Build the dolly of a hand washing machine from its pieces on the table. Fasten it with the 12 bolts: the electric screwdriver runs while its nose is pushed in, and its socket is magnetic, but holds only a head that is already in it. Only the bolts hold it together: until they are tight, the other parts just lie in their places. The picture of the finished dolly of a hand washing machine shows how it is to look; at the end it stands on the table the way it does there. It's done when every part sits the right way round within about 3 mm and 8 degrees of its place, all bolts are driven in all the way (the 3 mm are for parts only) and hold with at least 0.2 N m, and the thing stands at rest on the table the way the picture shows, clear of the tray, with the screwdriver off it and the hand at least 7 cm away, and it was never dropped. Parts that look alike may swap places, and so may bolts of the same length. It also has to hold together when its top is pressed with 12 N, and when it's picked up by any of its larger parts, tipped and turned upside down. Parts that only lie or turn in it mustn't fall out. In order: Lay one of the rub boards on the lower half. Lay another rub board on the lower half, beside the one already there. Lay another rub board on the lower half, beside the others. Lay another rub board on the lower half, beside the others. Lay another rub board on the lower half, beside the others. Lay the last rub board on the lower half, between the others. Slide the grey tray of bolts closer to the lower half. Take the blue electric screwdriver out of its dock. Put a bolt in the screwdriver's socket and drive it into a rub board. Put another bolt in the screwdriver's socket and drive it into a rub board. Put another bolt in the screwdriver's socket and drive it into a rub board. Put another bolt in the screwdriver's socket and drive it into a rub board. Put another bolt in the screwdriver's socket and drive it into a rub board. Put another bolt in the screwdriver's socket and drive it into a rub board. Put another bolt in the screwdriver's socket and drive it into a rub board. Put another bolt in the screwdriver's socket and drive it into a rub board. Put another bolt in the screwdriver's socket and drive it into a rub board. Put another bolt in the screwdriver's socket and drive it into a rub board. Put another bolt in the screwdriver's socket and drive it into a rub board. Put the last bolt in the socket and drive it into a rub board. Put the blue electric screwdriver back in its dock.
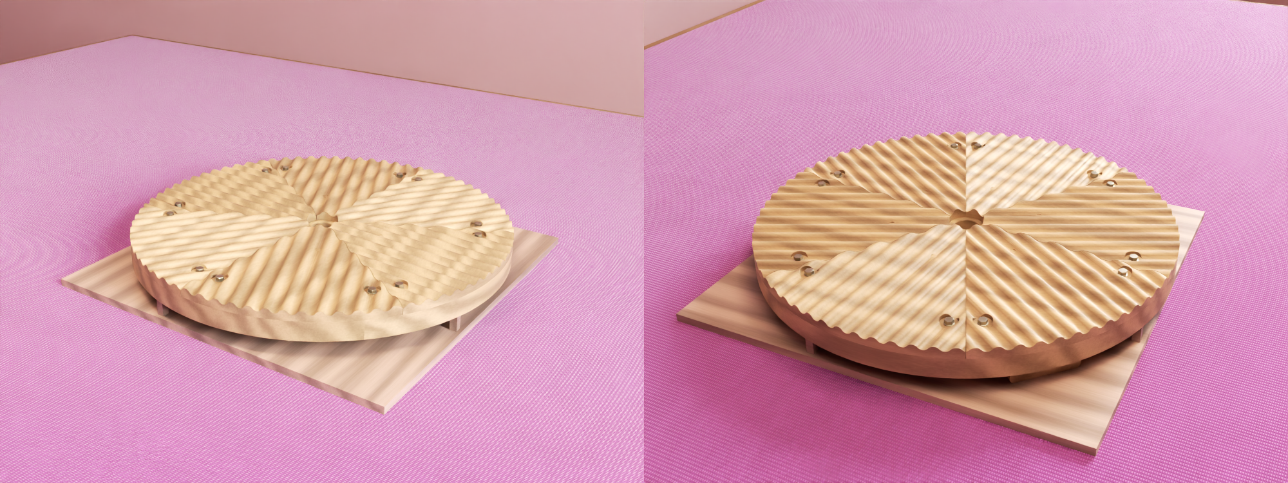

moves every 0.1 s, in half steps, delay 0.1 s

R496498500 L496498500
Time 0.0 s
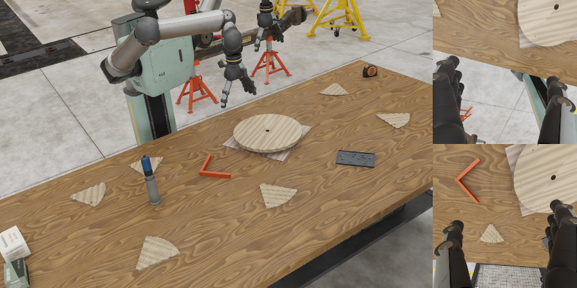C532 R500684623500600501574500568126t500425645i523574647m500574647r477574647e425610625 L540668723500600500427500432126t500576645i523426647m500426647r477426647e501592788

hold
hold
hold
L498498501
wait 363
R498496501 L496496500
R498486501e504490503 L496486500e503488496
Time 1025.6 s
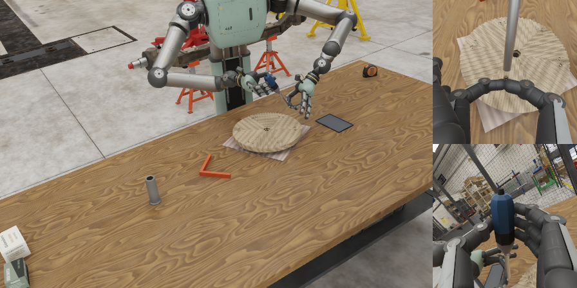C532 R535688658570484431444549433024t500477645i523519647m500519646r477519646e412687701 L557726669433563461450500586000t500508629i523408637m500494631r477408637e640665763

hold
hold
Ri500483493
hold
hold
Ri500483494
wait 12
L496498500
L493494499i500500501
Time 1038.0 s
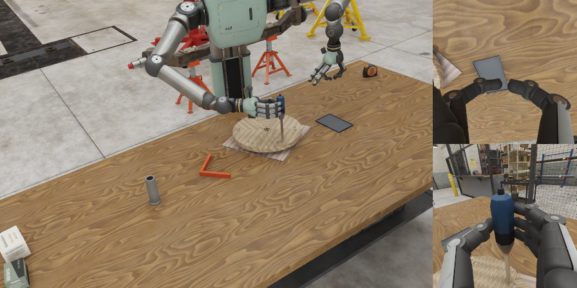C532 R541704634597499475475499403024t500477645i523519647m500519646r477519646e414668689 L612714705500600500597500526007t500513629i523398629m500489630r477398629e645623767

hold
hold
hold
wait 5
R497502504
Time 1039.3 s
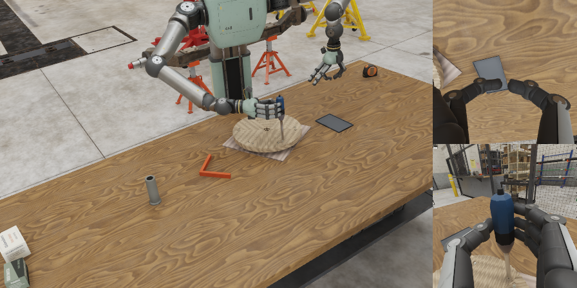C532 R541705634597498475475499403024t500477645i523519646m500519646r477519646e414669689 L612714705500600500597500526007t500513629i523398629m500489630r477398629e645623767

hold
hold
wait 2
R499498503
R499490503
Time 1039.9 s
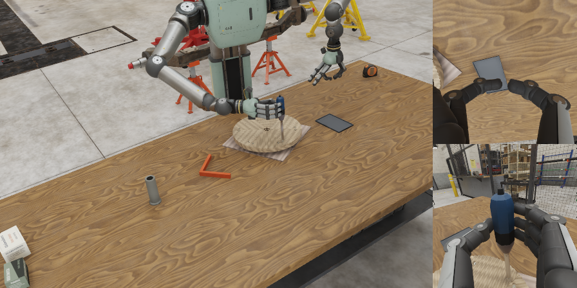C532 R541705634597498475475499403024t500477645i523519646m500519646r477519646e414669689 L612714705500600500597500526007t500513629i523398629m500489630r477398629e645623767

R498488501
hold
R499494503
hold
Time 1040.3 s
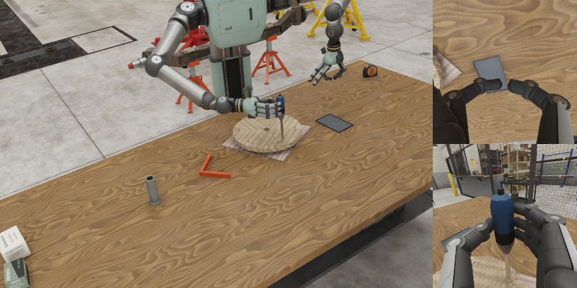C532 R541704634597499475475499403024t500477645i523519646m500519646r477519646e414668689 L612714705500600500597500526007t500513629i523398629m500489630r477398629e645623767

hold
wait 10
R498500501
hold
R499500503
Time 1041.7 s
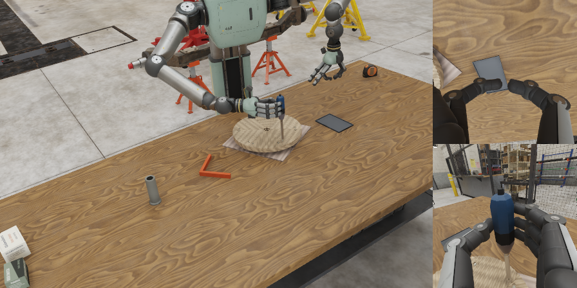C532 R541704634597499475475499403024t500477645i523519646m500519646r477519646e414668689 L612714705500600500597500526007t500513629i523398629m500489630r477398629e645623767

hold
hold
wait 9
R499504503
R497510504
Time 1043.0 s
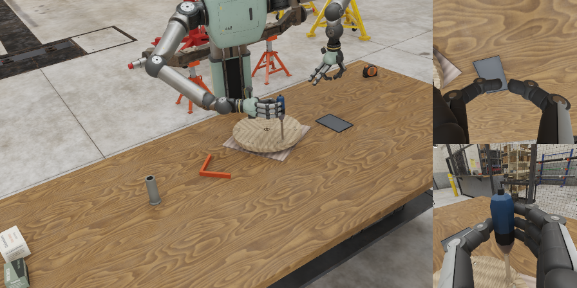C532 R541704634597499475475499403024t500477645i523519646m500519646r477519646e414669689 L612714705500600500597500526007t500513629i523398629m500489630r477398629e645623767

hold
R498498501r500481492
hold
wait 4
R499502503501500502500t500531486
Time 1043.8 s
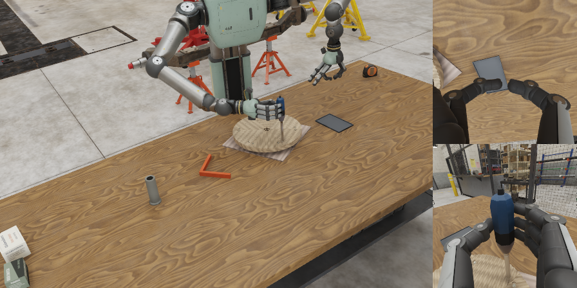C532 R541706634597499475475499403024t500477645i523519646m500519646r477519646e414670689 L612714705500600500597500526007t500513629i523398629m500489630r477398629e645623767

R499508503500500504500
hold
R496504502501500502500
hold
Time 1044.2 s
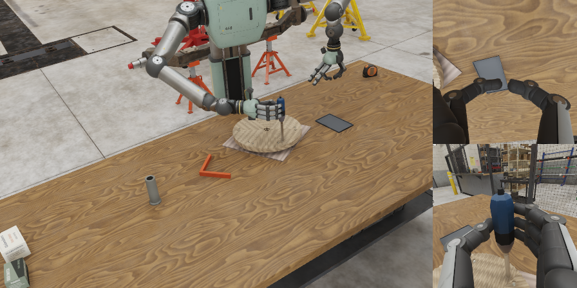C532 R541707634597500475475498403024t500477645i523519646m500519646r477519646e414669689 L612714705500600500597500526007t500513629i523398629m500489630r477398629e645623767

Rm500483494
Re499514507
R499508503
R497510504
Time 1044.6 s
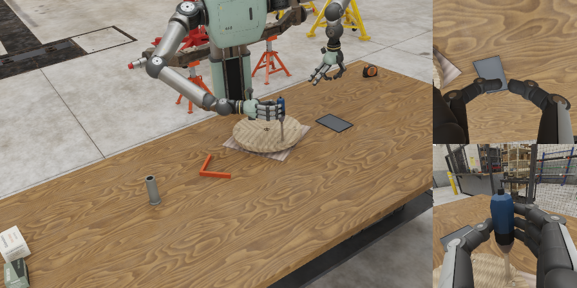C532 R541707634597500475475499403024t500477645i523519646m500519646r477519646e414670690 L612714705500600500597500526007t500513629i523398629m500489630r477398629e645623767

R497510504
R496510502
R496512502
R496512502
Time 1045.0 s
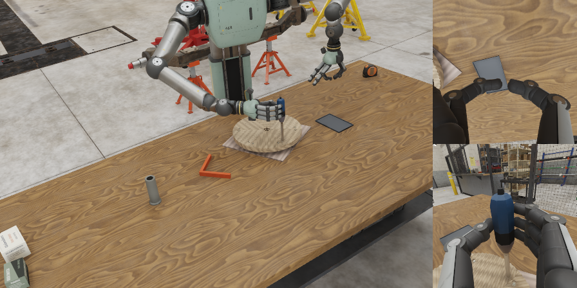C532 R541707634597500475475498403024t500477645i523519646m500519646r477519646e414671690 L612714705500600500597500526007t500513629i523398629m500489630r477398629e645623767

hold
R496512502
hold
R497514504
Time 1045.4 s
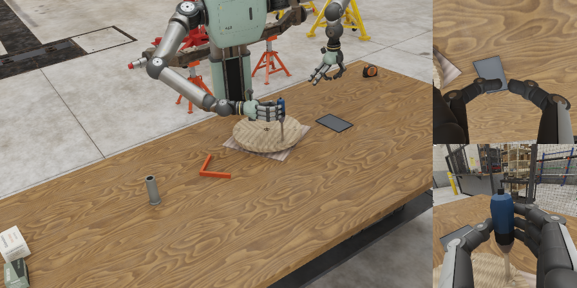C532 R541708634597500475475498403024t500477645i523519646m500519646r477519646e415672690 L612714705500600500597500526007t500513629i523398629m500489630r477398629e645623767

hold
hold
hold
R496514502
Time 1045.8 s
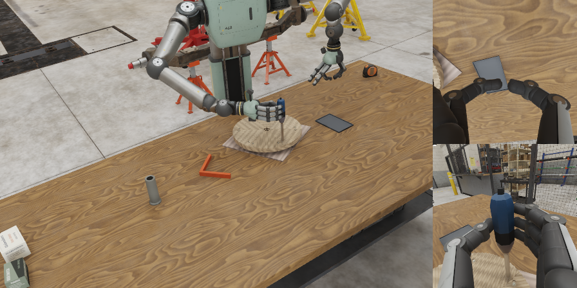C532 R541708634597500475475498403024t500477645i523519646m500519646r477519646e415672690 L612714705500600500597500526007t500513629i523398629m500489630r477398629e645623767

hold
hold
hold
R495514503
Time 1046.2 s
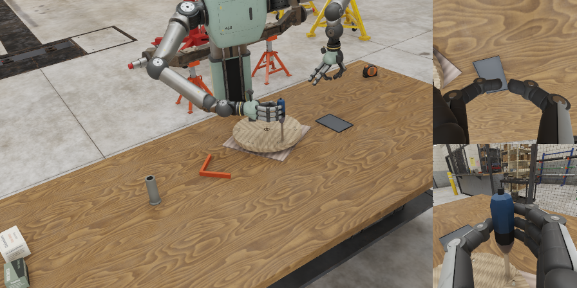C532 R541708634597500475475498403024t500477645i523519646m500519646r477519645e415672690 L612714705500600500597500526007t500513629i523398629m500489630r477398629e645623767

hold
hold
R497514504
hold
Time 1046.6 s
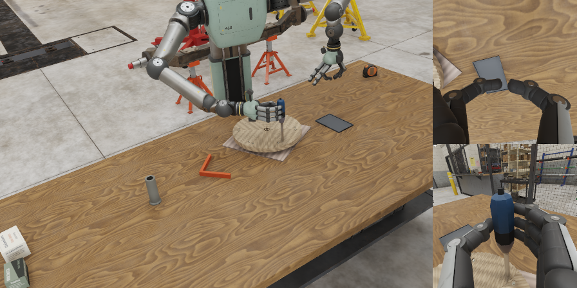C532 R541708634597500475475498403024t500477645i523519646m500519646r477519645e415672691 L612714705500600500597500526007t500513629i523398629m500489630r477398629e645623767

hold
hold
R496514505
hold
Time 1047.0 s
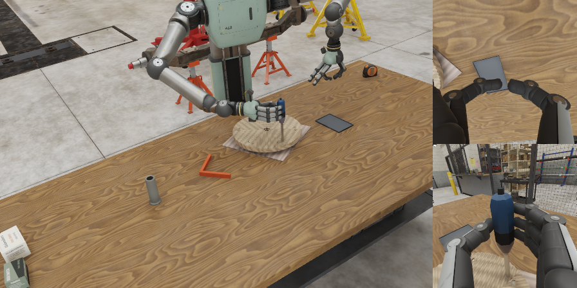C532 R541708634597500475475498403024t500477645i523519646m500519646r477519645e415672690 L612714705500600500597500526007t500513629i523398629m500489630r477398629e645623767

hold
R496514502
hold
hold
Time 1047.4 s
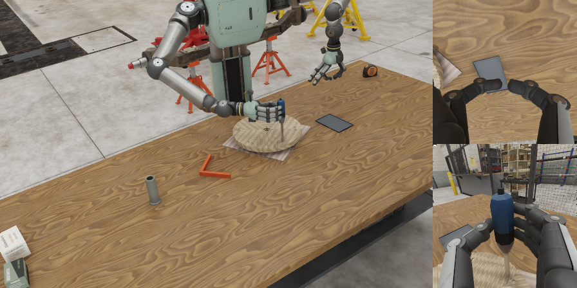C532 R541708634597500475475498403024t500477645i523519646m500519646r477519645e415672691 L612714705500600500597500526007t500513629i523398629m500489630r477398629e645623767

R496514505
hold
hold
R497514504
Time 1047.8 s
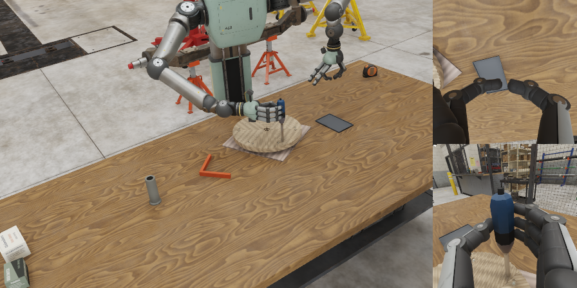C532 R541709634597500475475498403024t500477645i523519646m500519646r477519645e415672691 L612714705500600500597500526007t500513629i523398629m500489630r477398629e645623767

hold
Rr500481493
R496514502
hold
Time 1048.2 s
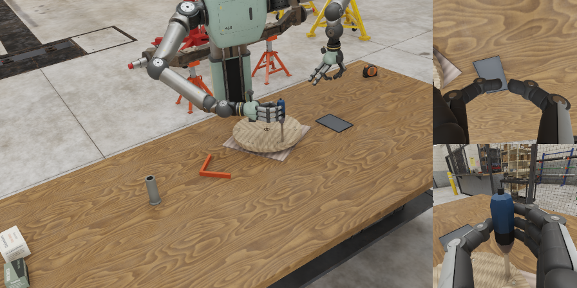C532 R541709634597500475475498403024t500477645i523519646m500519646r477519646e415673691 L612714705500600500597500526007t500513629i523398629m500489630r477398629e645623767

R496514505
R496514505
hold
hold
